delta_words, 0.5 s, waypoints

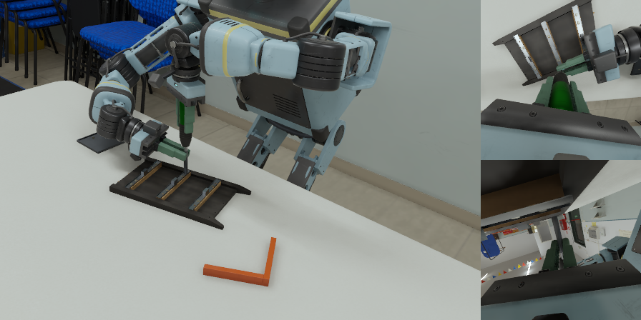R -94 625 1094, 92 20 -33, 34 -2 94, 9. L -92 540 1090, 1 100 1, -53 0 85, 31. Base. Camera 1461, 4 50 87, 100 -8 0

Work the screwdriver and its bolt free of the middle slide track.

R left 2 near 2 tipnear 1 ccw 20 tipleft 1 close 9 L left 4 cw 1 tipleft 1 close 31 B500500500
